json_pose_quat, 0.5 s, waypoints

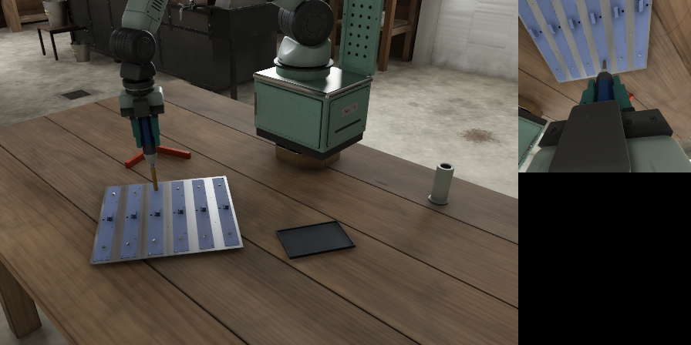R 450 -128 151, -2 2 -100, 81 -59 -3, 31. Camera 975 748 609, -63 -61 -48, -70 72 0
{"arm": {"position": [0.450, -0.128, 0.151], "rotation": [0.012, -0.890, -0.455, 0.008], "gripper": 0.031}}

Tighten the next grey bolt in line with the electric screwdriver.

{"arm": {"position": [0.445, -0.126, 0.147], "rotation": [0.004, -0.891, -0.455, 0.000], "gripper": 0.000}}
